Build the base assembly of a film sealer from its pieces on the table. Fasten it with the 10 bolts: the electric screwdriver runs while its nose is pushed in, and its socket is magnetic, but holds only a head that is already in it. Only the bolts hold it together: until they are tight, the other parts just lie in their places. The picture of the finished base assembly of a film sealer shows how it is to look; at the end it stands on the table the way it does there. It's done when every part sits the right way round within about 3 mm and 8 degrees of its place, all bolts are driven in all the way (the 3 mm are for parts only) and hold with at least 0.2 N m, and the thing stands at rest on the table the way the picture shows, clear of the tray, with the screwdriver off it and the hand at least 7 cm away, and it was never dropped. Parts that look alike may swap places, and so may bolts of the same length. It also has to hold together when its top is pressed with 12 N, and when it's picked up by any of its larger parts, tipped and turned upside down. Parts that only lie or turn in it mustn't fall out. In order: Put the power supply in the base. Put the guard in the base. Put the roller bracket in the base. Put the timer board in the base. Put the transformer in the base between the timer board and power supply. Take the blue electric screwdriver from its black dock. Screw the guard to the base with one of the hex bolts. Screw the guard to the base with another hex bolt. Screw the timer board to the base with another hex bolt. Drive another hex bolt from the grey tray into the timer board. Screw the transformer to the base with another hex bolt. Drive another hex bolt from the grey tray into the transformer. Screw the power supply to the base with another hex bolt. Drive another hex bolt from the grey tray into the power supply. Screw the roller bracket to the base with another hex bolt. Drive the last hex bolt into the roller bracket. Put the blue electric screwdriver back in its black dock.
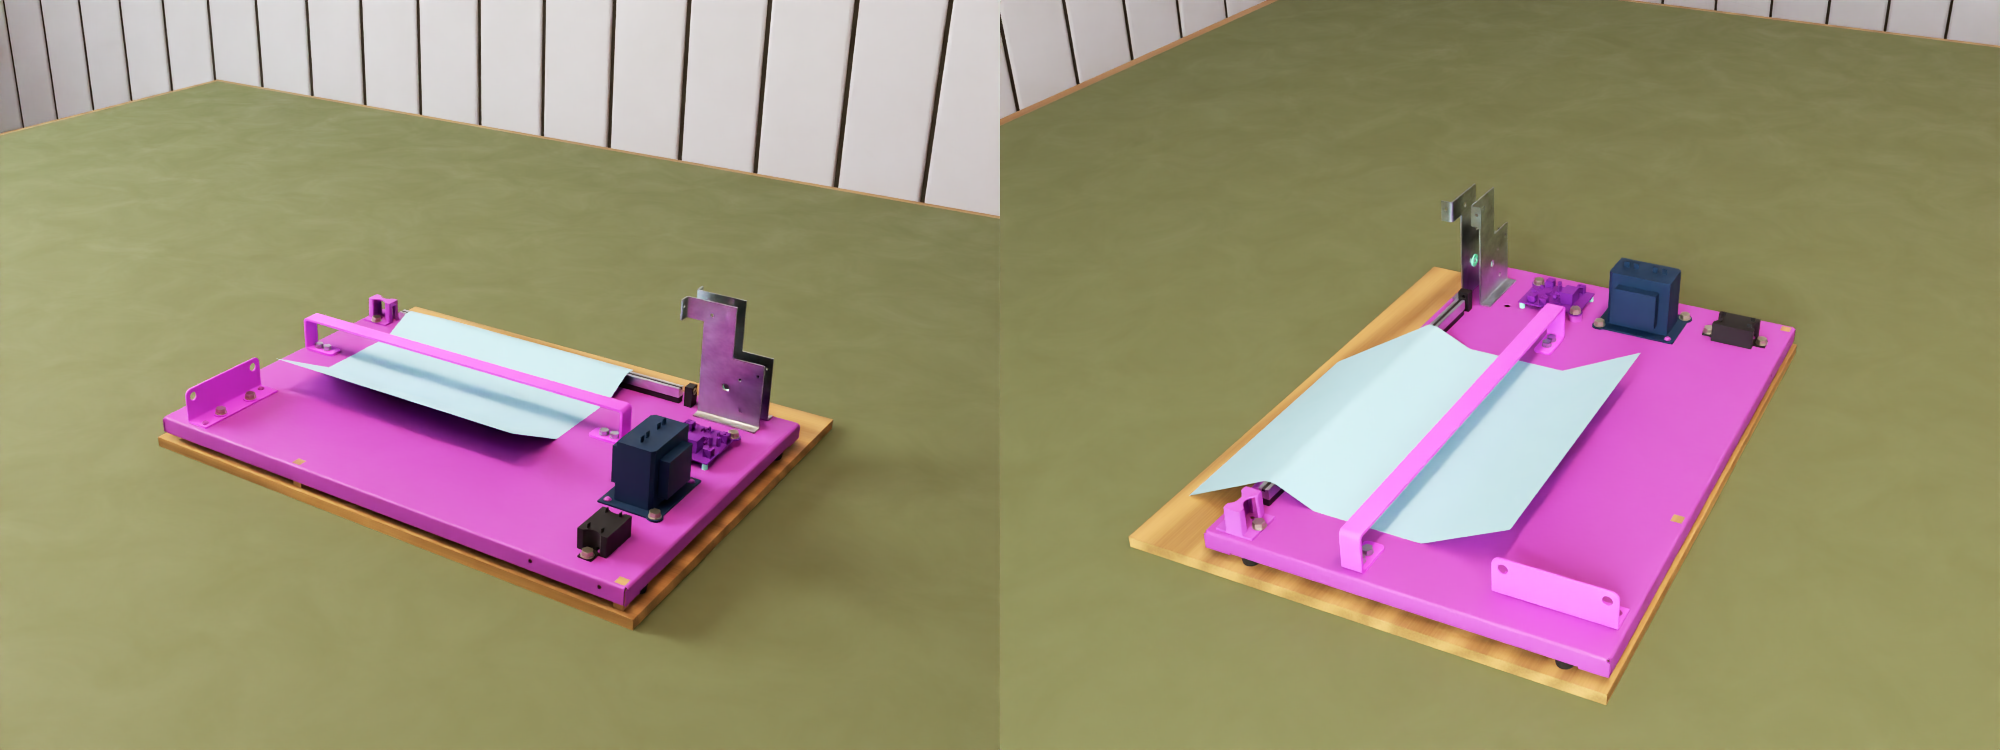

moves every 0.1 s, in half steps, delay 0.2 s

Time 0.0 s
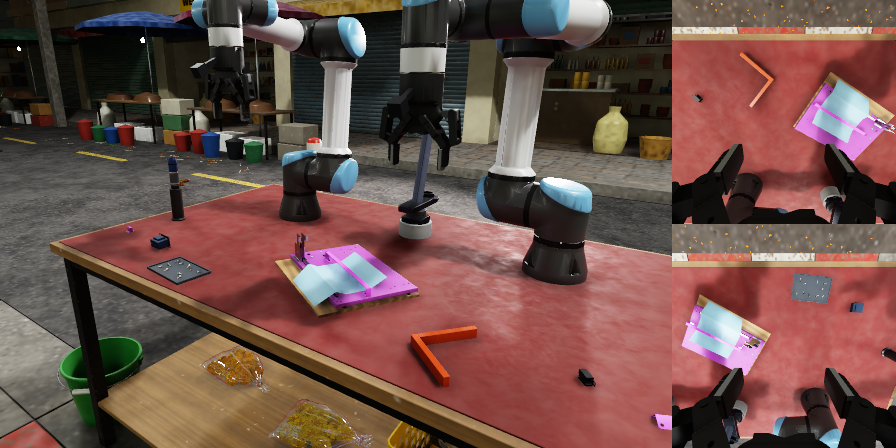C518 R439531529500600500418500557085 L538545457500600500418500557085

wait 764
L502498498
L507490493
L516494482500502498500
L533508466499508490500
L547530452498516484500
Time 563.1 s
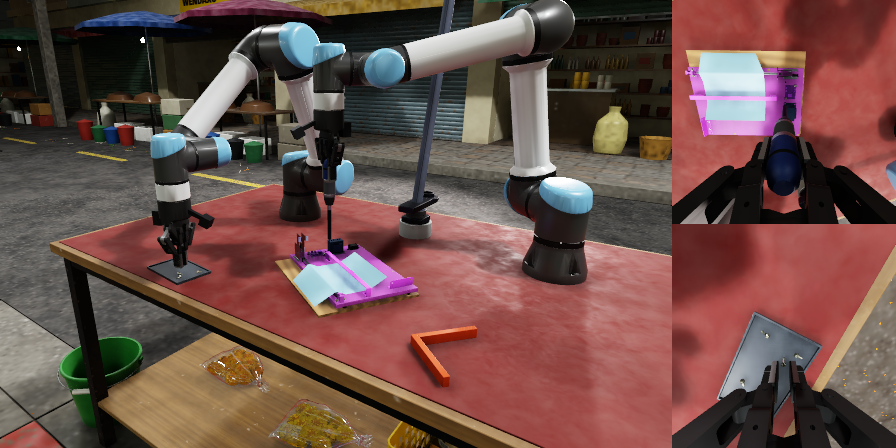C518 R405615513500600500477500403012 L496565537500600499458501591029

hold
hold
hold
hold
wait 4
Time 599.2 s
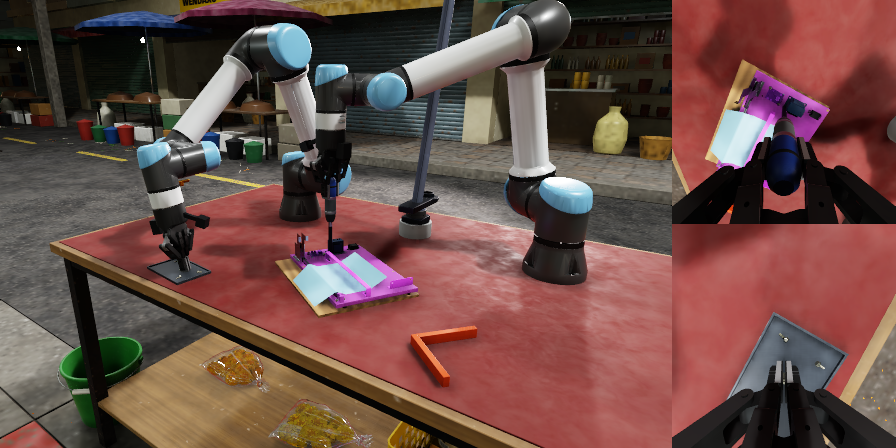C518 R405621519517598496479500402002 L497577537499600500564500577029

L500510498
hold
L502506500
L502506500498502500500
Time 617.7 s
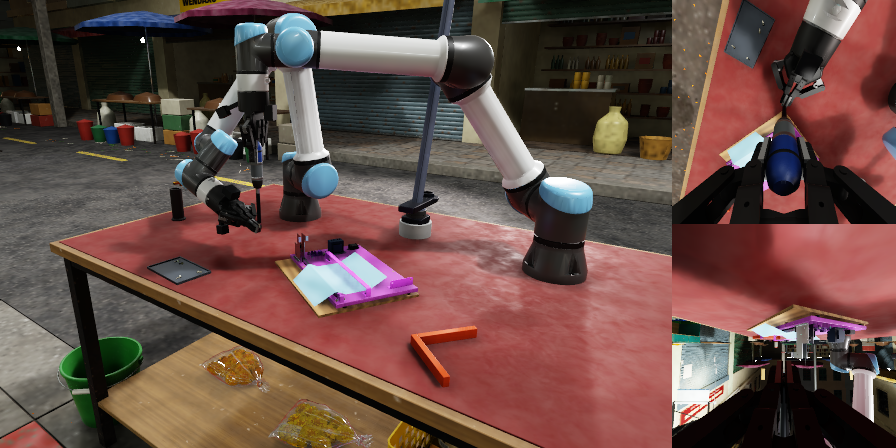C518 R448601539575539447557500582002 L451555538499600500520500598029

hold
hold
hold
hold
hold
hold
hold
L500498498
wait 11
L500500500
L500504500
L500506500
hold
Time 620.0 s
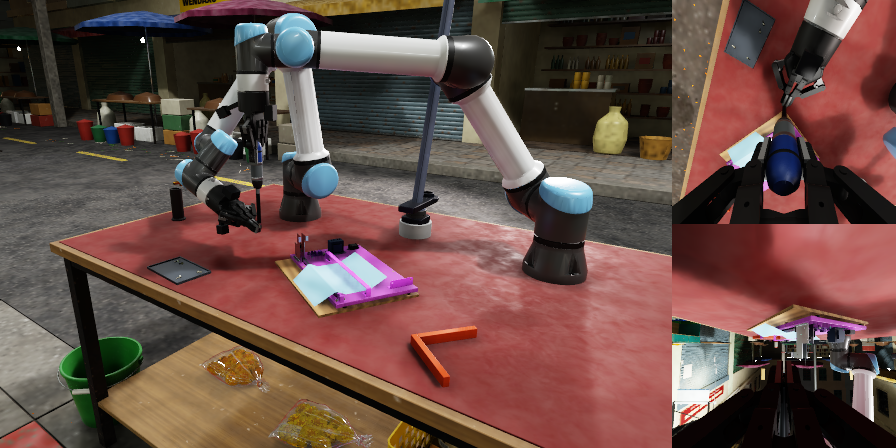C518 R448601539575539447557500582002 L451555537499600500520500598029

hold
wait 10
R500500500500502500504
hold
hold
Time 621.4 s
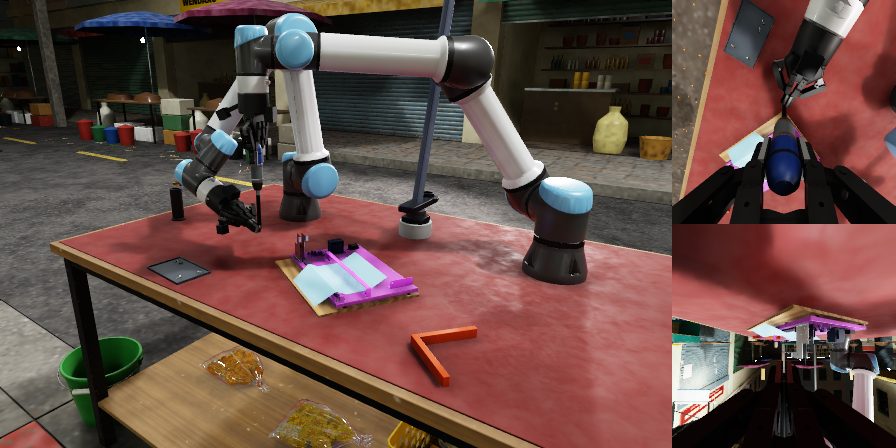C518 R448601539575539447557500582002 L451556537499600500520501598029

hold
hold
hold
hold
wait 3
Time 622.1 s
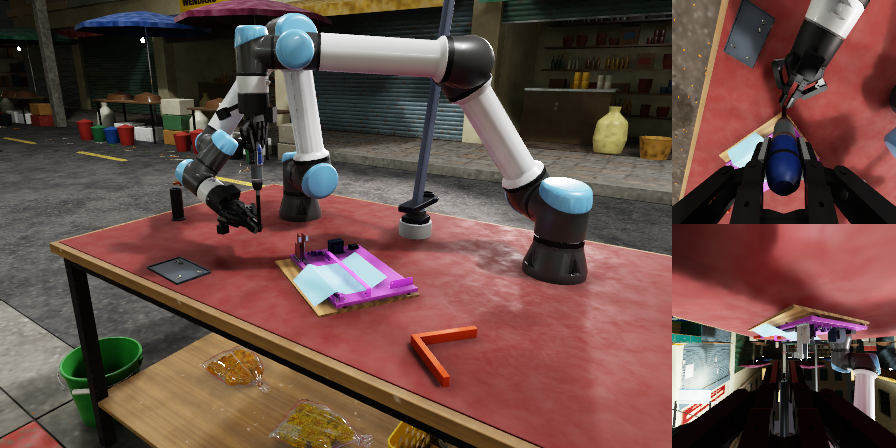C518 R448601539575539447558500582010 L451556537499600500520500598029

hold
hold
hold
hold
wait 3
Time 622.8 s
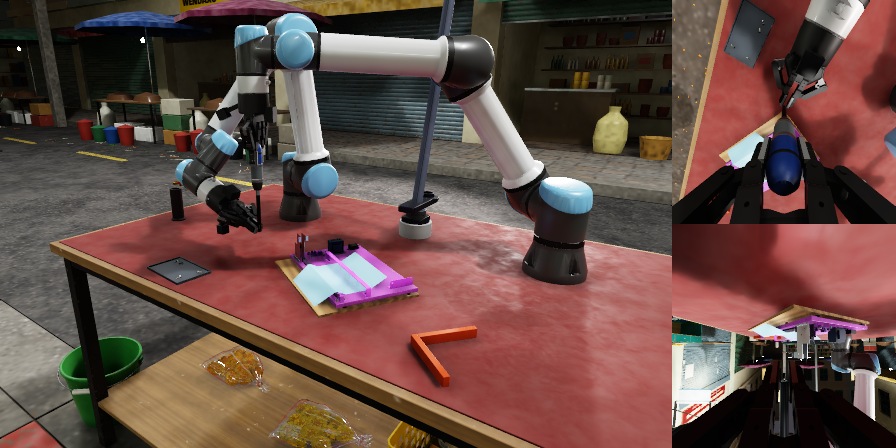C518 R448601539575539447558500582010 L451556537499600500520500598029

hold
hold
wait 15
R498500502
R493500505 L502492498
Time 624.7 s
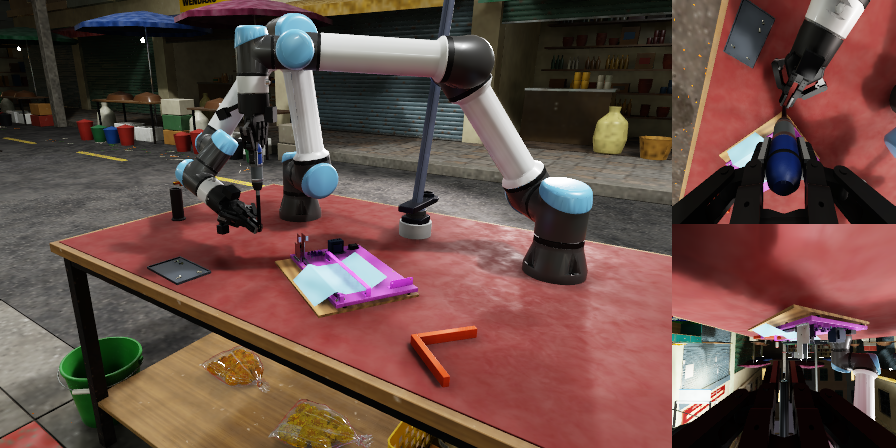C518 R448601539575539447558500582010 L451556537499600500520500598029

R485500510 L504486499
R472494515 L514474504
R461488517499494504500 L531466508
R452482510498480516500 L557468513
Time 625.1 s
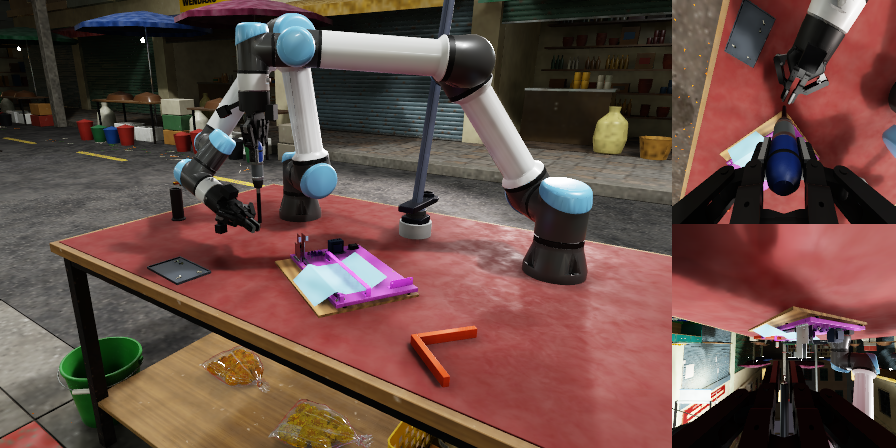C518 R445601541575539447558500582010 L451554537499600500520500598029

R444480497496466530500 L578482518500502500500
R444484479497458538500 L592494524
R446490463496454544500 L599502527500502498500
R448498453496454544500 L601512527500504498500
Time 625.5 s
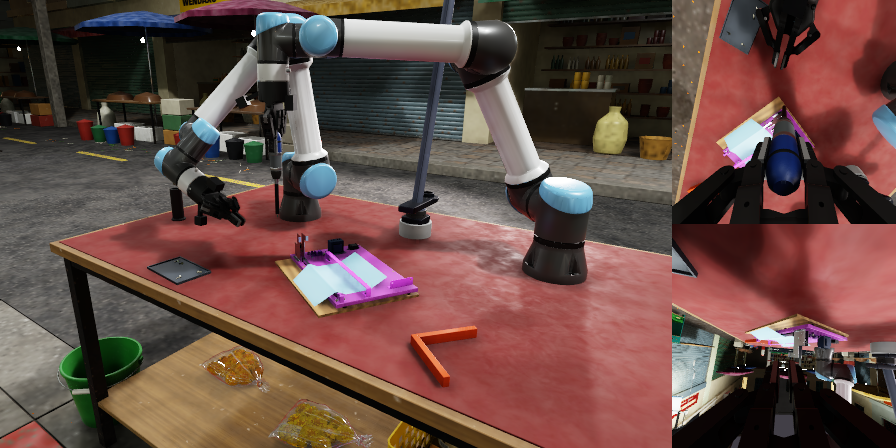C518 R434597542576550459542510590010 L465549541499600500520500598029

R448504447494454544505 L602520525
R452510447494454546500 L602530525500502498500
R456512448496456546500 L596538522498502498500
R457516446496458544500 L579544516498504498500
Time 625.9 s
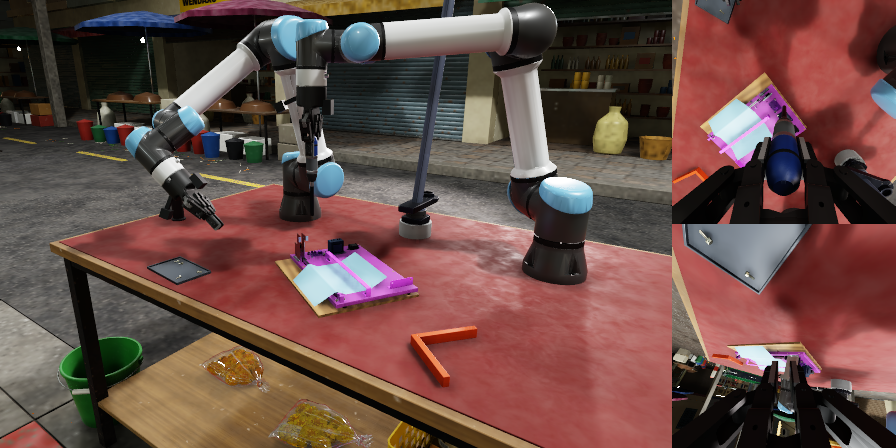C518 R422597532566573482503521598016 L488553547499600500522500597029

R457518444494458544500 L557544511
R459524444494460546500 L532536504
R459528444494462548500 L512526502
R462534449494462546503 L502512500
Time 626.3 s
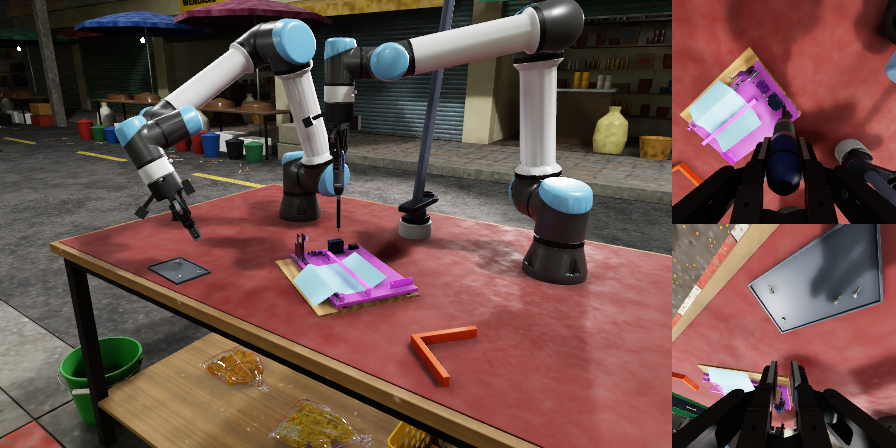C518 R412601520542591497464519591015 L503563550500600499524501597029

R469540456494466544500
R478546467495472540494
R486544480494478531500
R493534491
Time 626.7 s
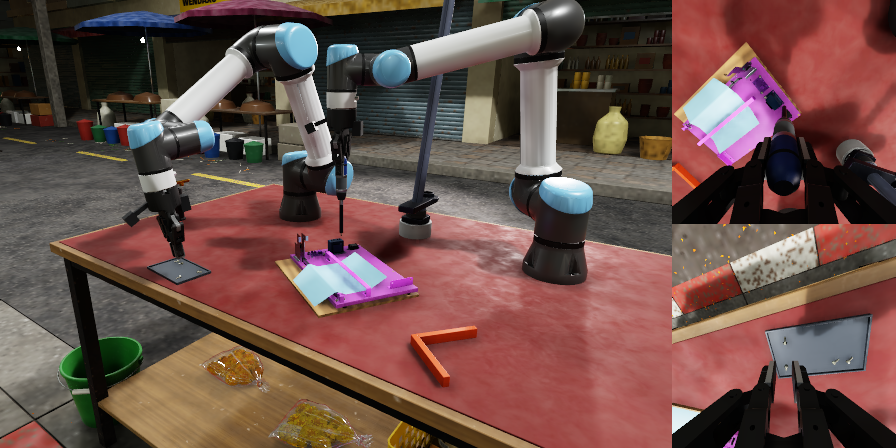C518 R405609509511599501437506577018 L504565550500600499524501597029

R496522498499498506504
R500510502500500502500
hold
R500500500
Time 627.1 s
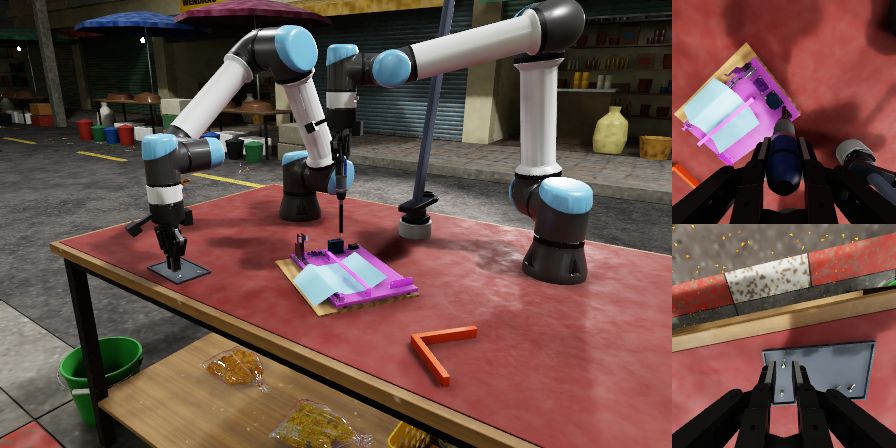C518 R403615507500600500431500573012 L504565550500600499524501597029

hold
hold
hold
hold
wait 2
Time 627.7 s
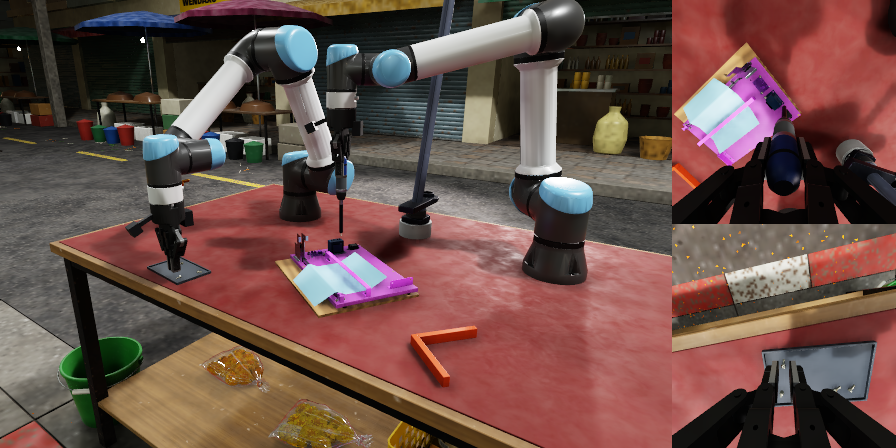C518 R403615507500600500431500573012 L504565550500600499524501597029

hold
hold
hold
hold
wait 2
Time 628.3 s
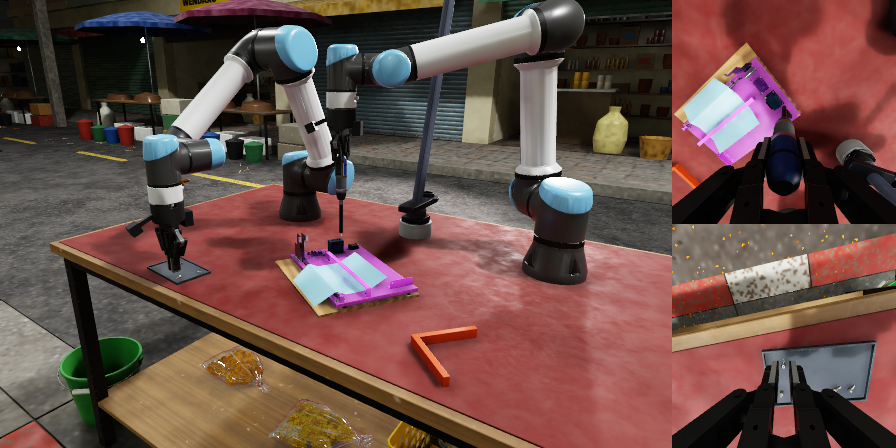C518 R403615507500600500431500573012 L504565550500600499524501597029

hold
hold
hold
hold
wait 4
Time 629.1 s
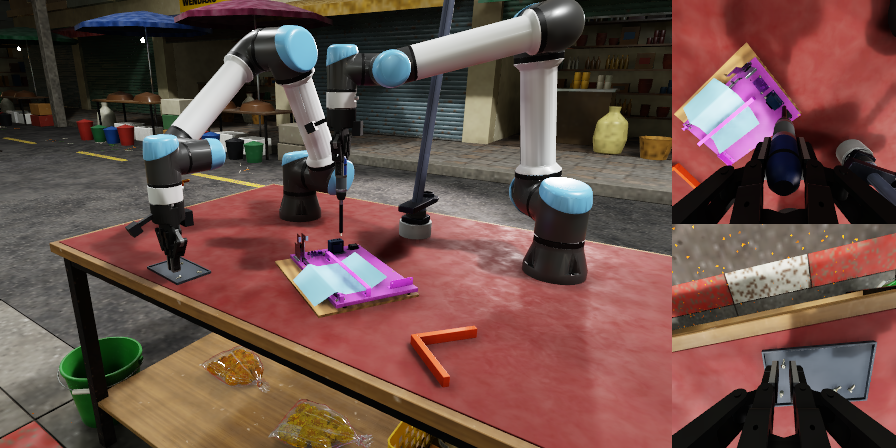C518 R403615507500600500431500573012 L504565550500600499524501597029

hold
hold
hold
hold
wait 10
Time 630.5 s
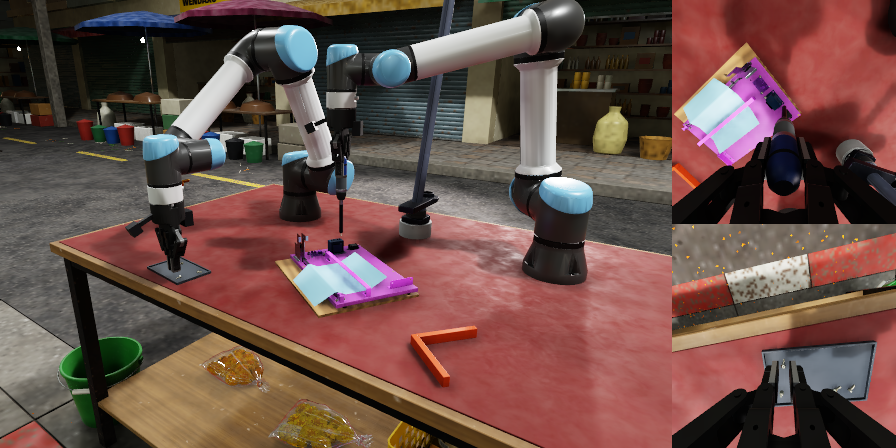C518 R403615507500600500431500573012 L504565550500600499524501597029

hold
hold
hold
hold
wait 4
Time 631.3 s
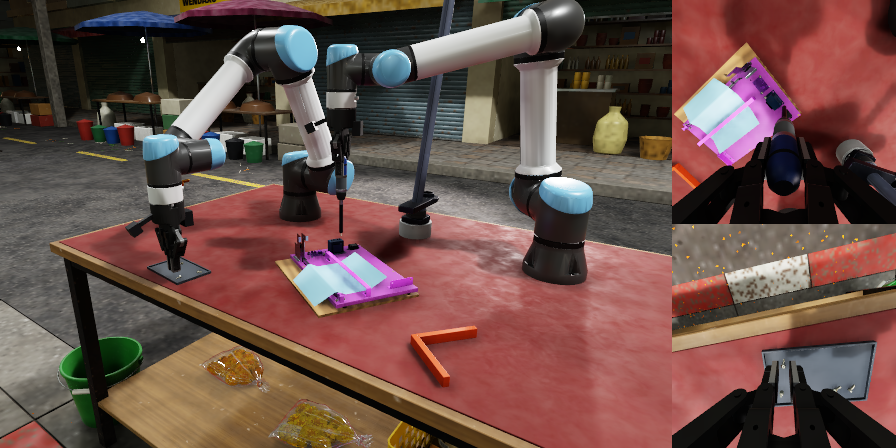C518 R403615507500600500431500573012 L504565550500600499524501597029

hold
hold
hold
hold
hold
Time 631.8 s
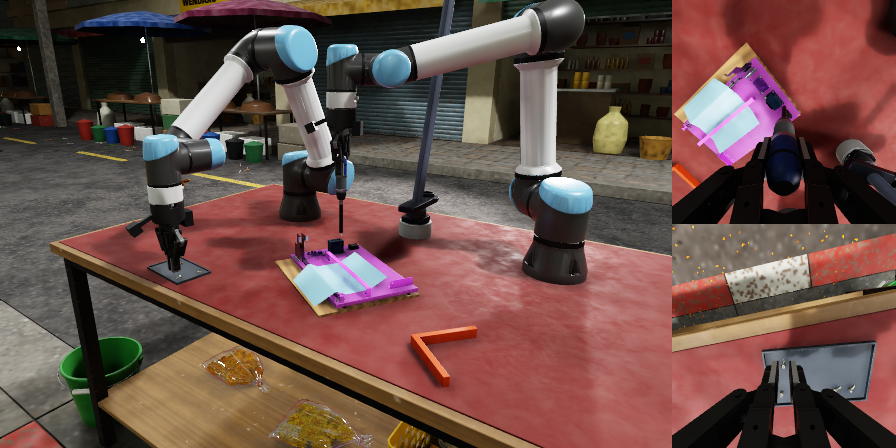C518 R403615507500600500431500573012 L504565550500600499524501597029

hold
hold
hold
hold
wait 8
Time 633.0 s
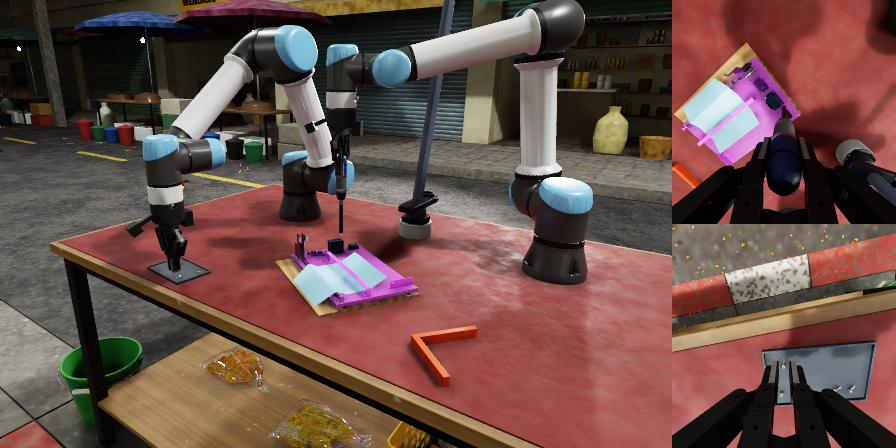C518 R403615507500600500431500573012 L504565550500600499524501597029

hold
hold
hold
hold
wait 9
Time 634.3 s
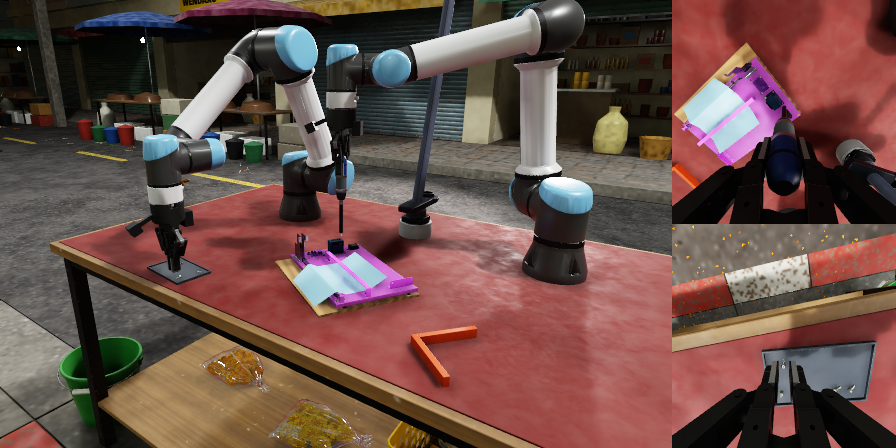C518 R403615507500600500431500573012 L504565550500600499524501597029

hold
hold
hold
hold
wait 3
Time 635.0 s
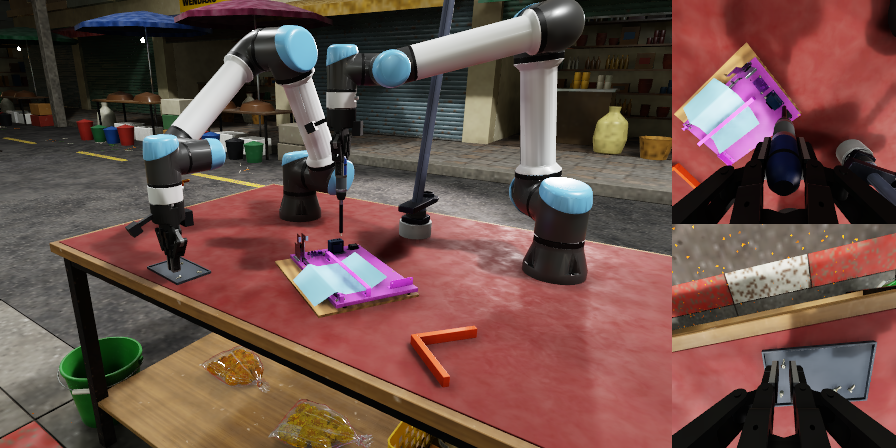C518 R403615507500600500431500573012 L504565550500600499524501597029

hold
hold
hold
hold
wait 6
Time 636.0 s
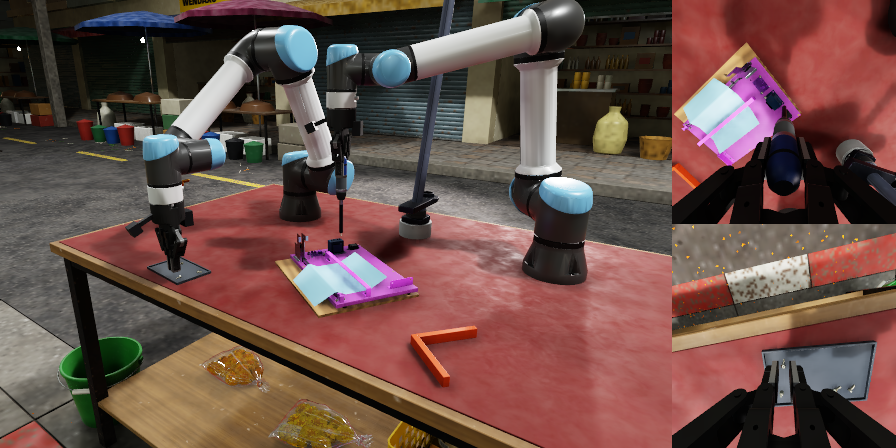C518 R403615507500600500431500573012 L504565550500600499524501597029

hold
hold
hold
hold
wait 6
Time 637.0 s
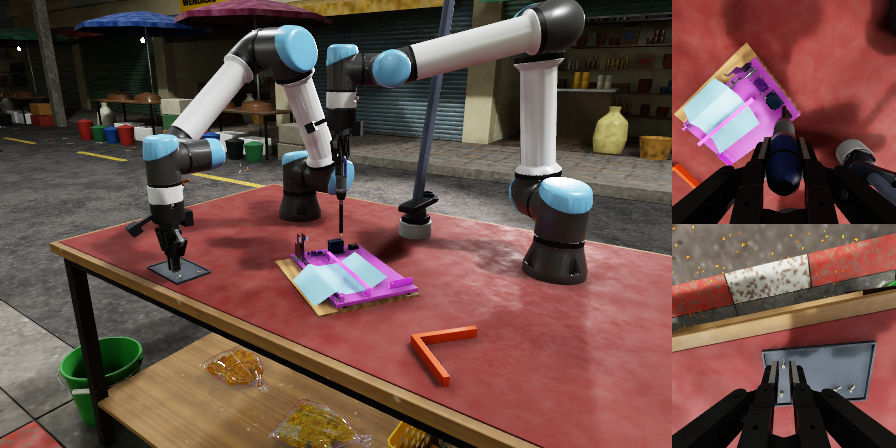C518 R403615507500600500431500573012 L504565550500600499524501597029

hold
hold
hold
hold
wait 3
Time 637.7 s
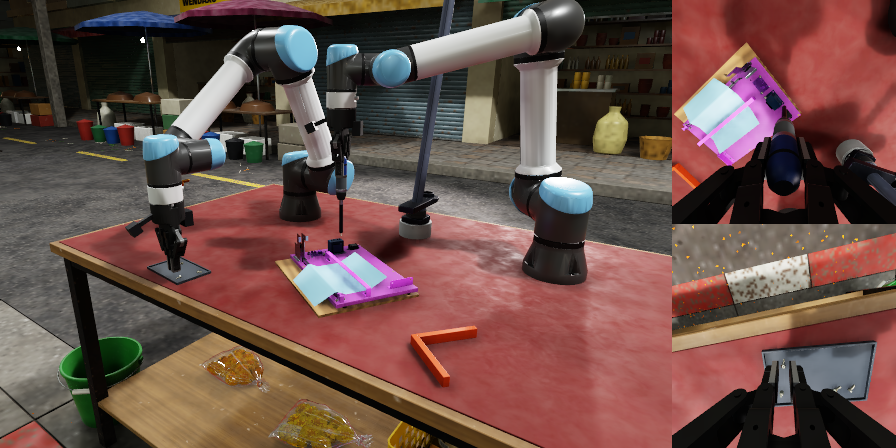C518 R403615507500600500431500573012 L504565550500600499524501597029

hold
hold
hold
hold
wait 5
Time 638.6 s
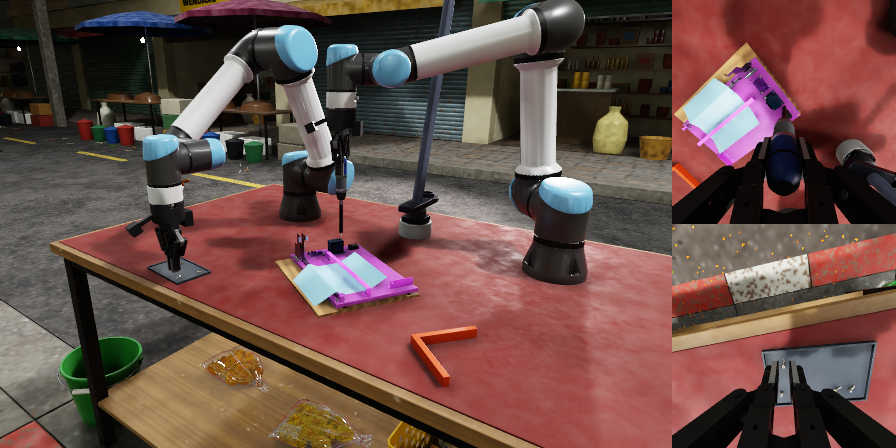C518 R403615507500600500431500573012 L504565550500600499524501597029

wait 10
L500500498
R504502501 L502504496
R506504503500502500500 L503510494
R507510505500506500500 L501516496
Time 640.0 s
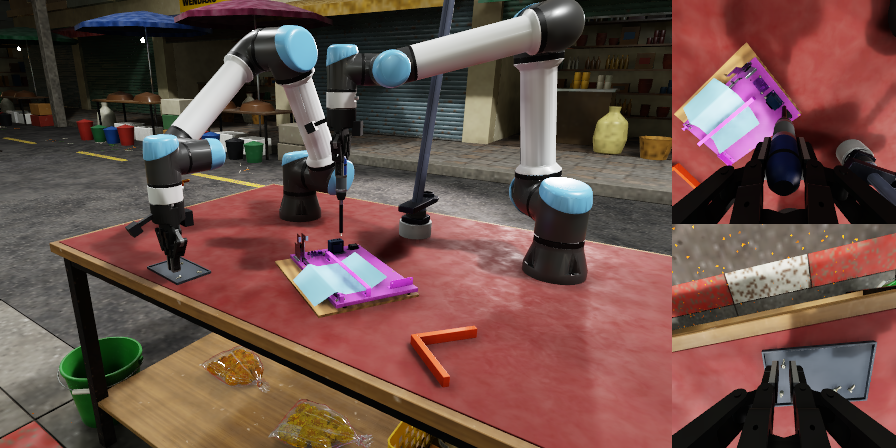C518 R403615507500600500431500573012 L504566550500600499524501597029

R507514507500506500500 L498520500
R507516507500506500500 L498524500
R505514505 L498524500
R502512502500502500500 L500518500
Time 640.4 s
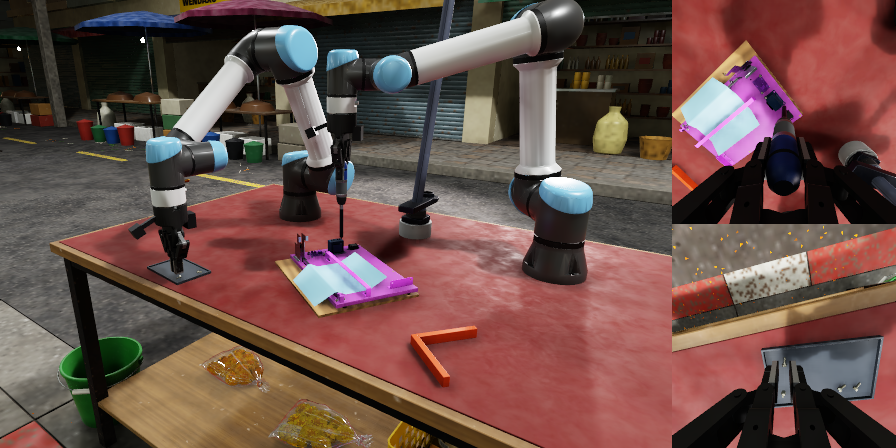C518 R405617508500600500433500575012 L504569549500600499524501597029

R500510500 L500512500
R500508500 L500506498
R500504500 L498502498
R500502500
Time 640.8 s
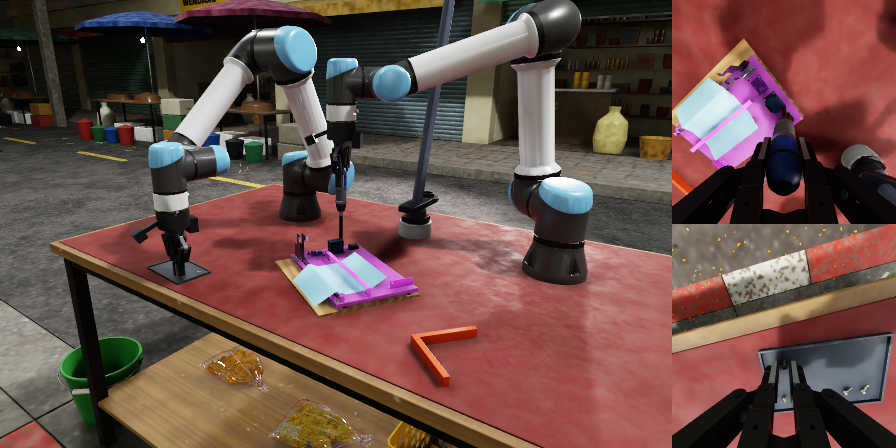C518 R405620509500600500435500576012 L504573549500600499524501597029

hold
hold
hold
hold
